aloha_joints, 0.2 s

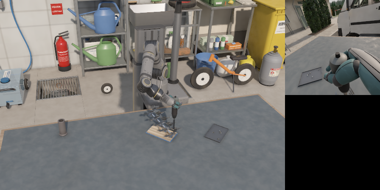R joints 44 26 19 88 55 74 -35, 509 -36 978, -21 80 -57, 98 19 -9, 3, tips 13 28 103, 18 45 105, 3 42 103. Torso joints 429. Base. Camera 1742 -602 1843, -82 24 -52, 27 96 1
[0.762, 0.449, 0.329, 1.539, 0.952, 1.286, -0.611, 0.04, 0.013, 0.028, 0.103, 0.018, 0.045, 0.105, 0.003, 0.042, 0.103, 0.429, 0.000, 0.000, 0.000]

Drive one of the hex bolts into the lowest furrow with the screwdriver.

[0.763, 0.465, 0.327, 1.565, 0.955, 1.261, -0.649, 0.00, 0.013, 0.032, 0.103, 0.018, 0.042, 0.104, 0.004, 0.040, 0.102, 0.429, 0.000, 0.000, 0.000]
